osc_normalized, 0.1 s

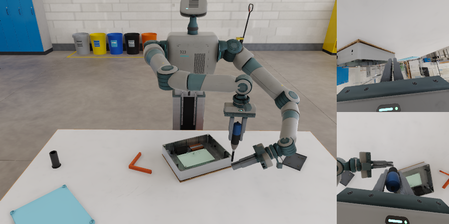R 627 175 263, 0 -1 -100, -8 -100 1, 37. L 628 188 97, 0 -89 -46, 100 0 0, 6. Base. Camera 1604 -110 896, -89 -2 -46, -2 100 -1

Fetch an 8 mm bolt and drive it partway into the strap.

[-0.041, -0.030, -0.005, 0.004, -0.004, 0.014, 1.00, 0.001, 0.067, -0.002, 0.000, 0.000, 0.000, 0.88, 0.000, 0.000, 0.000]
